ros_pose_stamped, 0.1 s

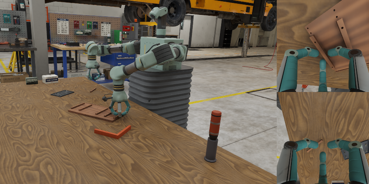R 409 -304 109, 0 1 -100, 91 -42 0, 28, tips 0 -22 132, 19 11 132, -19 11 132. L 468 228 13, -3 9 -100, 49 -87 -9, 26, tips 0 23 133, 17 -10 132, -17 -10 132. Base. Camera 1091 1311 502, -54 -80 -27, -83 55 4
right_pose: {position: {x: 0.4090, y: -0.3042, z: 0.1094}, orientation: {x: -0.841, y: -0.541, z: -0.002, w: 0.001}}
right_gripper: {position: 0.0277}
right_thumb: {thumb_x: 0.0000, thumb_y: -0.0219, thumb_z: 0.1325}
right_index: {index_x: 0.0189, index_y: 0.0108, index_z: 0.1325}
right_middle: {middle_x: -0.0190, middle_y: 0.0109, middle_z: 0.1325}
left_pose: {position: {x: 0.4680, y: 0.2279, z: 0.0132}, orientation: {x: -0.966, y: -0.254, z: 0.005, w: 0.045}}
left_gripper: {position: 0.0255}
left_thumb: {thumb_x: 0.0000, thumb_y: 0.0226, thumb_z: 0.1326}
left_index: {index_x: 0.0172, index_y: -0.0102, index_z: 0.1323}
left_middle: {middle_x: -0.0169, middle_y: -0.0099, middle_z: 0.1325}
base: {forward: 0.0000, left: 0.0000, turn_left: 0.000}

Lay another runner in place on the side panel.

right_pose: {position: {x: 0.4092, y: -0.3042, z: 0.1093}, orientation: {x: -0.841, y: -0.541, z: -0.002, w: 0.002}}
right_gripper: {position: 0.0280}
right_thumb: {thumb_x: 0.0000, thumb_y: -0.0224, thumb_z: 0.1328}
right_index: {index_x: 0.0190, index_y: 0.0110, index_z: 0.1326}
right_middle: {middle_x: -0.0191, middle_y: 0.0106, middle_z: 0.1330}
left_pose: {position: {x: 0.4681, y: 0.2280, z: 0.0180}, orientation: {x: -0.966, y: -0.254, z: 0.005, w: 0.046}}
left_gripper: {position: 0.0269}
left_thumb: {thumb_x: 0.0000, thumb_y: 0.0240, thumb_z: 0.1342}
left_index: {index_x: 0.0174, index_y: -0.0102, index_z: 0.1323}
left_middle: {middle_x: -0.0164, middle_y: -0.0103, middle_z: 0.1324}
